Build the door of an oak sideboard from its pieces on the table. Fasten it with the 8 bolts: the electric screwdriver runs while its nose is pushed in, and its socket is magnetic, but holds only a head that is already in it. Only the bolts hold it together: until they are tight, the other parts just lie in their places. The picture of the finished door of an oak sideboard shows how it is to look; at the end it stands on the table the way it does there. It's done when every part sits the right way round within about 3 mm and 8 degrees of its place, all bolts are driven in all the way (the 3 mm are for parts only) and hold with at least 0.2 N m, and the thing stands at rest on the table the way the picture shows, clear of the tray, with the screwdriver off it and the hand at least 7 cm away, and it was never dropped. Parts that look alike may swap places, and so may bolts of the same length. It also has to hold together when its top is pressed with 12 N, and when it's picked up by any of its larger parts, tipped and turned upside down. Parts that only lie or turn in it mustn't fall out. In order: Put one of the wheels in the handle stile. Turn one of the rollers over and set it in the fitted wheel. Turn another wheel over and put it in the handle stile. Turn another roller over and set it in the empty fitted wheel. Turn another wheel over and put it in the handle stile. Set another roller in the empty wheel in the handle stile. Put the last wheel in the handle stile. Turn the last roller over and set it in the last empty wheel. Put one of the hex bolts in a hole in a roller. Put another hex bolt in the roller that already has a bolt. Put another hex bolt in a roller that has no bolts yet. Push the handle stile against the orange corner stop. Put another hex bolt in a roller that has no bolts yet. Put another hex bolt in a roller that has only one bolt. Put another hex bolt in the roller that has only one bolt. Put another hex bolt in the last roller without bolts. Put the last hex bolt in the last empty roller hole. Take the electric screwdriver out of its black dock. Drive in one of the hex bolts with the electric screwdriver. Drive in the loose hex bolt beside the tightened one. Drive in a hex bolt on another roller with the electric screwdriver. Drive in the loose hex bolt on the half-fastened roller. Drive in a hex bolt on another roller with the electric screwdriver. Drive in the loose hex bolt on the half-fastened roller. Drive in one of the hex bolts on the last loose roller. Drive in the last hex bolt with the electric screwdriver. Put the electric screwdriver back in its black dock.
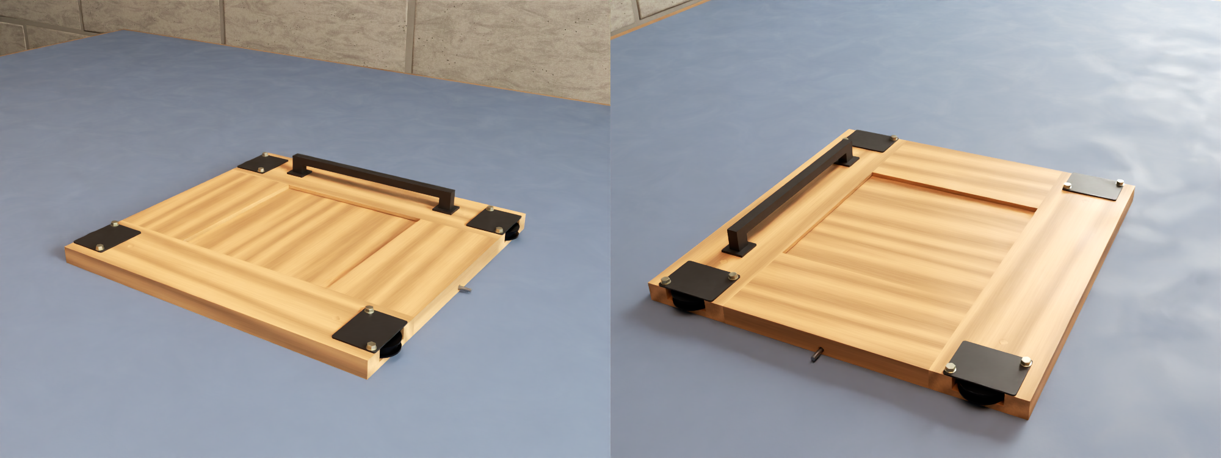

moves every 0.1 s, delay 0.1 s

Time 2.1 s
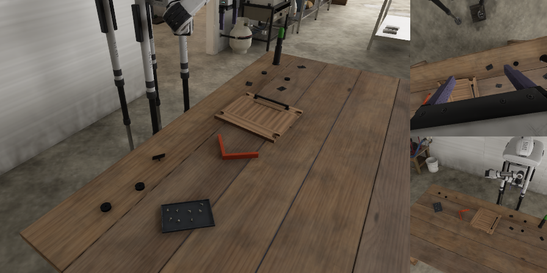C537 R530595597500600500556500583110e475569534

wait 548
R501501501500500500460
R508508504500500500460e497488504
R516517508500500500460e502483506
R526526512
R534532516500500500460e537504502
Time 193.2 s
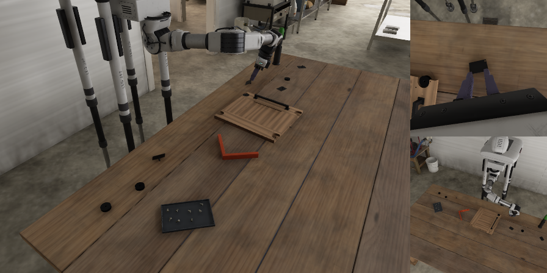C537 R564658589470595508527500596032e528586515

R489492503495500481500
R489493503495500482500
R490494503495500482500
R490494503495500482500e493482499
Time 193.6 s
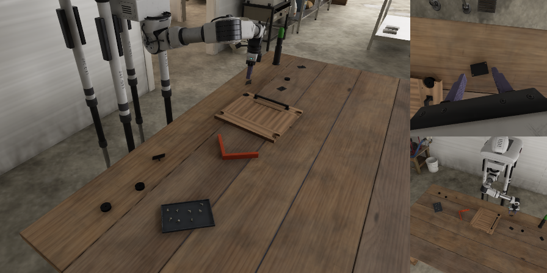C537 R560656590496600501527500596058e523575512

R490494503495500482500e496492497
R491494503496500483500e499501497
R492495502496500485500e501504498
R493496501497500488500
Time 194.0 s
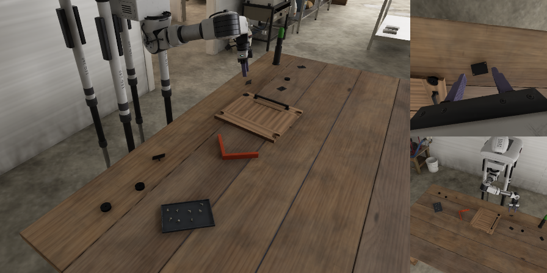C537 R555653591524597493527500596058e522571511

R496497501498500491500
R498497501498500494500
hold
hold
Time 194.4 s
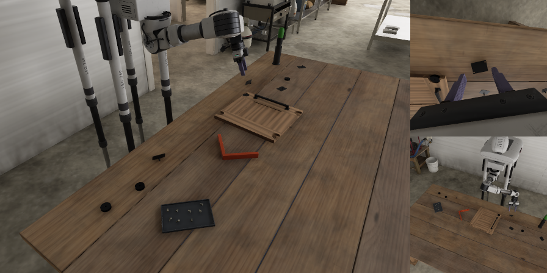C537 R554652592533594491527500596058e522569512

hold
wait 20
R500501500
R504507499499500496500
R508513498498500492500
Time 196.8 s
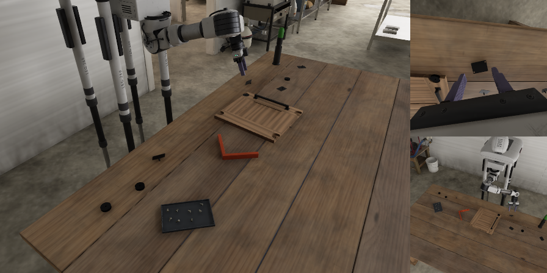C537 R555653591534594490527500596058e522570512

R511518498497500490500
R513519497497501489500
R512518497497500489500
R510516498498500492500
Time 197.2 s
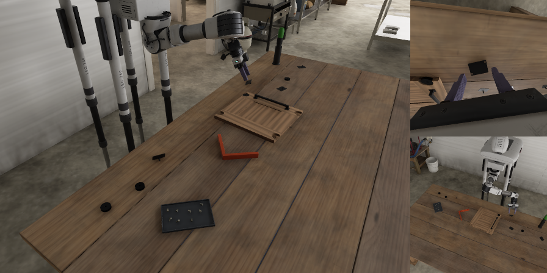C537 R560660590547587486528500596058e525572516

R507513499499500496500
R505509498
R503504499
hold
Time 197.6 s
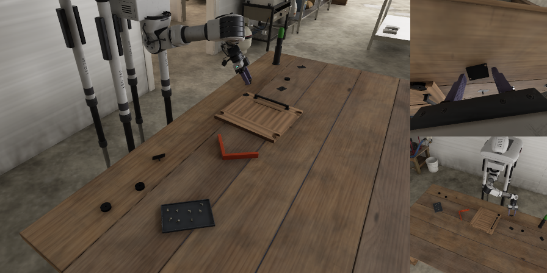C537 R562664590550585485528500596058e527575517

hold
R500500500500500500493
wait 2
R500500500500500500504
hold
R500500500500500500493
